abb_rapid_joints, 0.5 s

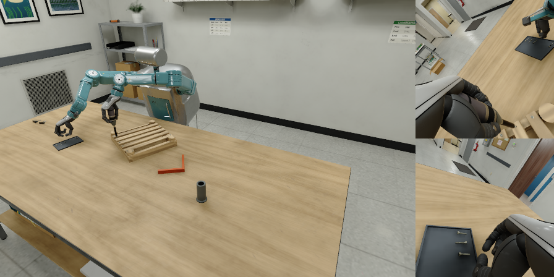R joints 125 29 -123 73 66 -63 112, 759 -275 27, 22 11 -97, 63 -77 5, 1, tips 18 35 106, 18 59 108, 6 43 74. L joints 138 22 -105 82 94 -68 46, 652 72 178, -9 5 -100, -96 26 10, 25, tips 18 -28 123, 24 -67 124, 5 -67 124. Torso joints 105. Base. Camera 1487 1180 761, -75 -45 -49, -50 87 -2
T_ROB_R: MoveAbsJ [124.5,28.6,-123.3,73.2,65.5,-62.6,111.6], vmax, fine, tool0;
T_ROB_R: g_MoveTo 0.7;
T_ROB_R: Set_thumb [17.7,35.3,106.3];
T_ROB_R: Set_index [18.3,58.6,108.2];
T_ROB_R: Set_middle [6.1,43.4,74.2];
T_ROB_L: MoveAbsJ [138.1,21.6,-105.1,82.5,93.5,-67.8,46.2], vmax, fine, tool0;
T_ROB_L: g_MoveTo 24.7;
T_ROB_L: Set_thumb [18.3,-27.6,123.4];
T_ROB_L: Set_index [23.6,-67.4,124.4];
T_ROB_L: Set_middle [4.9,-67.2,123.8];
Set_torso [105.4];
Set_base [0.0,0.0,0.0];

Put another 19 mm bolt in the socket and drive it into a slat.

T_ROB_R: MoveAbsJ [124.5,28.6,-123.3,73.2,65.5,-62.5,111.5], vmax, fine, tool0;
T_ROB_R: Set_thumb [17.8,35.4,106.3];
T_ROB_R: Set_index [18.3,58.4,107.7];
T_ROB_R: Set_middle [6.1,43.4,74.0];
T_ROB_L: MoveAbsJ [137.6,21.6,-105.2,82.5,93.1,-67.5,46.3], vmax, fine, tool0;
T_ROB_L: g_MoveTo 9.4;
T_ROB_L: Set_thumb [18.5,-57.6,111.4];
T_ROB_L: Set_index [21.1,-50.4,118.4];
T_ROB_L: Set_middle [5.7,-52.9,117.7];
